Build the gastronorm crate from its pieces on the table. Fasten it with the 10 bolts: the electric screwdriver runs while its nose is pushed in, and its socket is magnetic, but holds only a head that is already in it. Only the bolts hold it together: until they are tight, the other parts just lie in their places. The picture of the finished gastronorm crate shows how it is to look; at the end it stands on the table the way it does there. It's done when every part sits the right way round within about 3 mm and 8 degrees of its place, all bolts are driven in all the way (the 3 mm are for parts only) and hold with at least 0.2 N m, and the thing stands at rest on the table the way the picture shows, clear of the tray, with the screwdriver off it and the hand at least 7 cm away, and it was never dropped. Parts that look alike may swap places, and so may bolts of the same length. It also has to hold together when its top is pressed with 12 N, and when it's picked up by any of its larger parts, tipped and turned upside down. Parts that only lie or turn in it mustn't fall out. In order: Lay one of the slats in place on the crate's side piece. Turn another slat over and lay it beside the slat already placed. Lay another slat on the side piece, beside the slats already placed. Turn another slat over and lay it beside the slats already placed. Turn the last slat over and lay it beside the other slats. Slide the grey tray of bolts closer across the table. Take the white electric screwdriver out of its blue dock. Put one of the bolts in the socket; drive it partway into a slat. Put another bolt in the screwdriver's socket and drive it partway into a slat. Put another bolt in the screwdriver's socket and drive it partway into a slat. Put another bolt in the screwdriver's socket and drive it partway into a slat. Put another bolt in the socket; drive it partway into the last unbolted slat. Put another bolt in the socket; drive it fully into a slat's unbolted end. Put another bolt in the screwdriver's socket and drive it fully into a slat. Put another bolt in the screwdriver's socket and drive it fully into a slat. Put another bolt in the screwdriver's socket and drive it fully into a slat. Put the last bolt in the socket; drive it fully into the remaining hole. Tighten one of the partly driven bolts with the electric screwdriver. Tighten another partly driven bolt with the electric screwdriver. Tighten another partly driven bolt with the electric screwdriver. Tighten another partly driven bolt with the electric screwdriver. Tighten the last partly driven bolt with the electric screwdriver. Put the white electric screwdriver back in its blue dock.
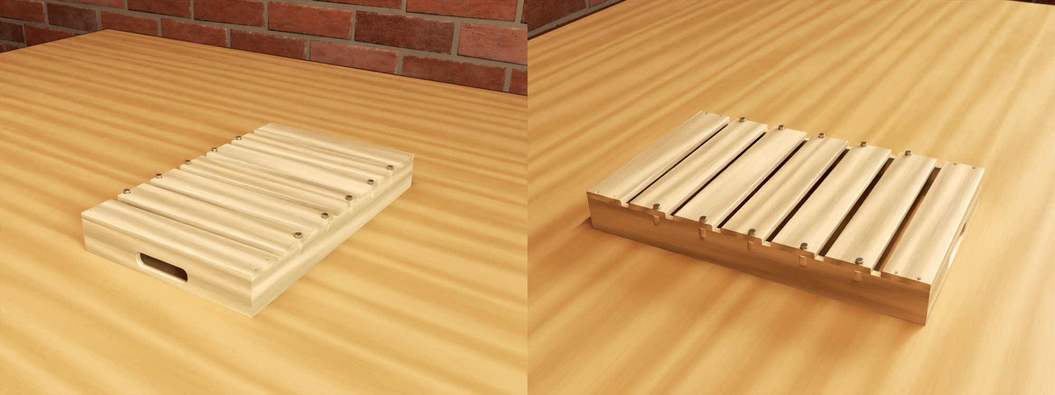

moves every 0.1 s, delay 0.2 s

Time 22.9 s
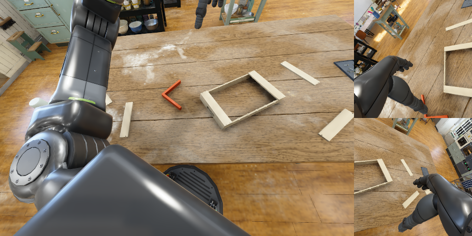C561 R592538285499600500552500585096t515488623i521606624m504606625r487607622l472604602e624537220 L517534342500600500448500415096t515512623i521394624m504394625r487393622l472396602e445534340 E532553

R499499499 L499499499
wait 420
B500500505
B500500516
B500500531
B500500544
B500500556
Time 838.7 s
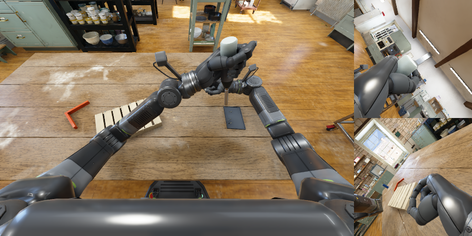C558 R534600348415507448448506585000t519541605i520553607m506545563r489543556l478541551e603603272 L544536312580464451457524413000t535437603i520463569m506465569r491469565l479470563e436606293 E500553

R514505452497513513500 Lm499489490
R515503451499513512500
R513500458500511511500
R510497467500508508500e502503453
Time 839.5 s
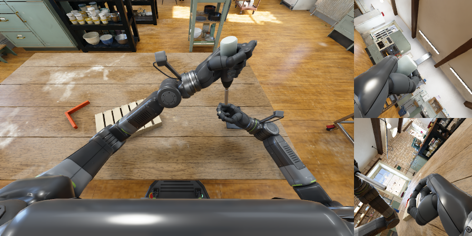C558 R543600319405479476476500597000t519541605i520553607m506545563r489543556l478541551e610610231 L544536312580464451458524413000t535437603i520463569m505465569r491469565l479470563e436606294 E500553

hold
Li501491486
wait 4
R499499500
hold
Lr499488489
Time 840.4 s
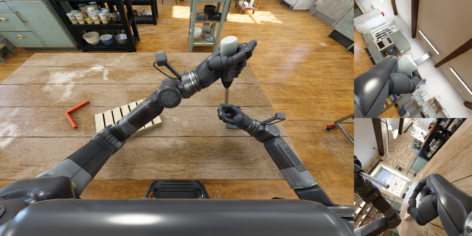C558 R543600318405478476475500597000t519541605i520553607m506545563r489543556l478541551e610610230 L544536312580464451458524413000t535437603i520463569m505465569r491469565l479470563e436606293 E500553

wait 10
Lm500488491
hold
R499499500500499500500 L499499499501501501500
R499499500500496500500 L501501499501501502500
R499499500500492500500 L504503499501502504500
R499499500500488500500 L509506498502503507500
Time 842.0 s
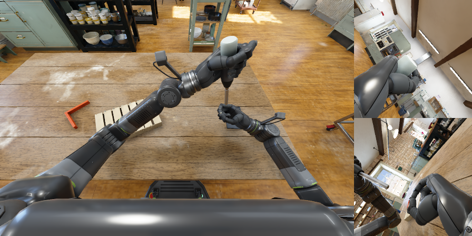C558 R543600318406478474473500596000t519541605i520553607m506545563r489543556l478541551e610610232 L544536312580465451457524413000t535437603i520463569m506465569r491469565l479470563e435604294 E500553

R499499500500487500500 L512508497503504509500
R499499501500489500500 L514510495503505511500r498488489
R499499500500493499500 L515511494503506512500
L516511494504506513500
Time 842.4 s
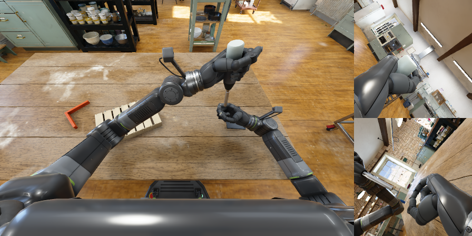C558 R543600318412478459458500591000t519541605i520553607m506545563r489543556l478541551e611610239 L549540311580475445449521416000t535437603i520463569m506465569r491469565l479470563e435600298 E500553

L514512494503505511500m500489490
L511511495503504509500
L507510496502503507500
L503507498i500491487l499489484
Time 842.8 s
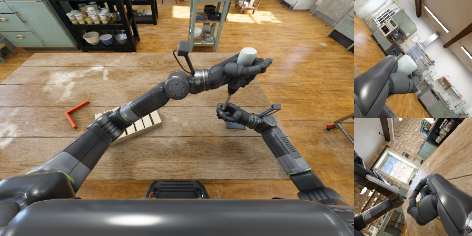C558 R543600318413478456455500590000t519541605i520553607m506545563r489543556l478541551e611610241 L555546308578489439440516421000t535437603i520463569m506465569r491469565l479470563e437595302 E500553

L501506499
L499504499m499489490
L499502499501500501500
L498501499
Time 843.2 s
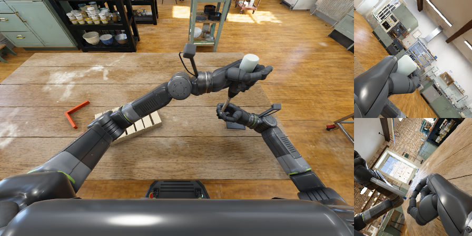C558 R543600318413479456455500590000t519541605i520553607m506545563r489543556l478541551e611610241 L557549308578492438439515422000t535437603i520463569m506465569r491469565l478470563e438595302 E500553

Li501491487
hold
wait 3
Rt501504499
hold
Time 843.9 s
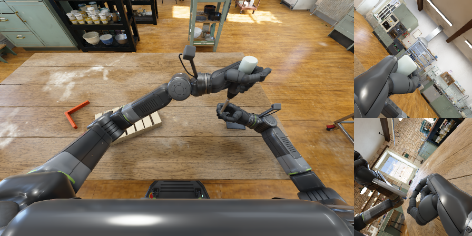C558 R543600318413479457456500590000t519541605i520553607m506545563r489543556l478541551e611610241 L557550308578492438439514422000t535437603i520463569m505465569r491469565l478470563e437596302 E500553

hold
Rt501504498 Lr499487490
hold
hold
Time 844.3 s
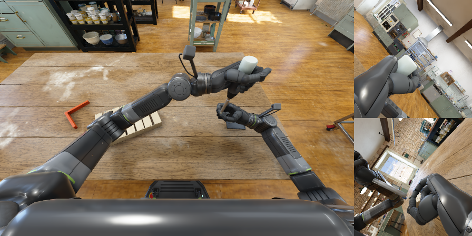C558 R543600318413479457456500590000t519541606i520553607m506545563r489543556l478541551e611610241 L556550308578492438439514422000t535437603i520463569m505465569r491469565l478470563e437596302 E500553

hold
hold
hold
Lm500488491r499488489
Ll500489483
R499498499500499500500
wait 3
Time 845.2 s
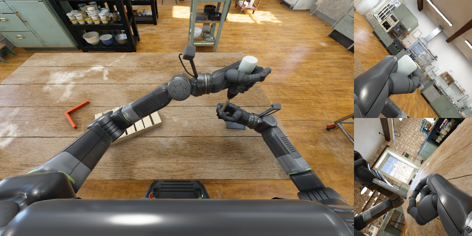C558 R543599318413478456455500589000t519541606i520553607m506545563r489543556l478541551e611609241 L556550308578492438439514422000t535437603i520463569m506465569r491469565l479470563e437596302 E500553

hold
Lm500489490
Lr498488489
L499499499i501491487
L499500499
L499502499
L499503500
L499504500
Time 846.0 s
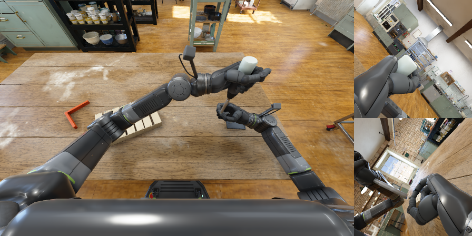C558 R543599318413478456455500589000t519541606i520553607m506545563r489543556l478541551e611609241 L557551308578492438439514422000t535437603i520463569m506465569r491469565l479470563e437596301 E500553

L499503499
L499502499
L499501499
Rt500504498 L499500499
